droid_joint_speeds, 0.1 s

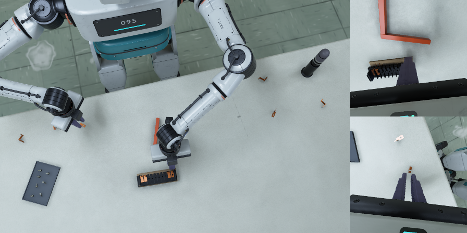R joints 70 68 -77 133 81 -91 9, 326 -261 69, 0 0 -100, -82 58 0, 14. L joints 96 12 -113 78 89 -64 -115, 556 42 40, 21 -2 -98, 5 100 -1, 0. Torso joints 303. Base. Camera 727 7 1278, -27 7 -96, 22 97 1

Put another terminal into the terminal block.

[0.00, 0.00, 0.00, 0.00, 0.00, 0.00, 0.00, 0.89, 0.08, 0.06, 0.03, 0.16, 0.01, -0.06, 0.08, 1.00, 0.000, 0.000, 0.000, 0.00]
